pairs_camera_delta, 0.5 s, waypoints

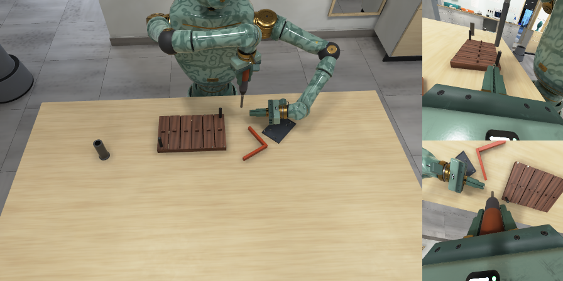R 132 -243 1262, 1 58 81, -85 43 -29, 34. L 185 -125 1422, -99 3 16, 7 -80 59, 2. Base. Camera 1190, -1 -58 -82

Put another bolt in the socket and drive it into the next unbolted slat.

R: position x=+0 y=-1 z=-1 grip=-34 | L: position x=-39 y=-5 z=-3 rotation rx=+1.8 ry=-2.7 rz=+1.5 grip=-1
